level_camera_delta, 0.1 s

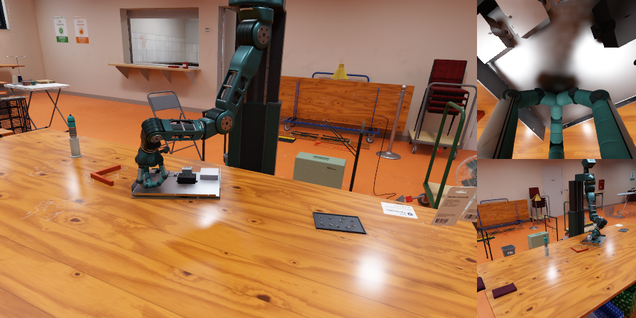R -300 478 994, 0 100 0, 54 0 -84, 0, tips 0 -8 137, 7 4 137, -6 4 136. Base. Camera 494, 2 34 94, 100 -5 0

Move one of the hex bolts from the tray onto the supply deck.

R500503500500500500500t500503498i495497496m504498497 B500500500
